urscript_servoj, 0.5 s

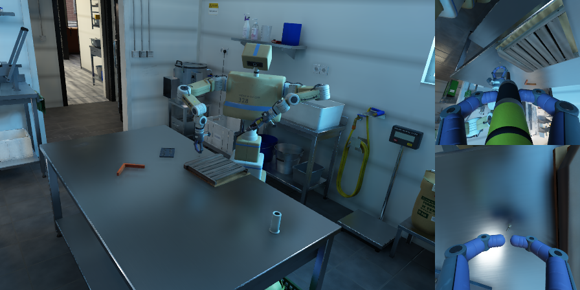R joints 80 43 -101 97 -73 -11 105, 373 -309 29, 0 0 -100, 78 62 0, 7, tips 0 -12 129, 0 12 130. L joints 107 36 -109 112 -27 14 5, 393 30 262, 6 -75 -66, 98 15 -9, 25, tips 0 22 130, 0 -19 130. Torso joints 495. Base. Camera 2334 156 894, -92 -16 -37, -20 98 7
servoj([1.4035, 0.7478, -1.7617, 1.6978, -1.2686, -0.1839, 1.8358]) # right
rq_move(241) # right
set_thumb([0.000, -0.012, 0.129]) # right
set_index([0.000, 0.012, 0.130]) # right
servoj([1.8743, 0.6339, -1.9096, 1.9487, -0.4711, 0.2445, 0.0937]) # left
rq_move(205) # left
set_thumb([0.000, 0.022, 0.130]) # left
set_index([0.000, -0.019, 0.130]) # left
set_torso([0.495])
set_base([0.000, 0.000, 0.0000])

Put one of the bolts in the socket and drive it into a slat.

servoj([1.3075, 0.7330, -1.7238, 1.6291, -1.2364, -0.2403, 2.1394]) # right
servoj([1.8760, 0.6345, -1.9094, 1.9495, -0.4718, 0.2451, 0.0943]) # left
rq_move(235) # left
set_thumb([0.000, 0.002, 0.118]) # left
set_index([0.000, 0.010, 0.109]) # left
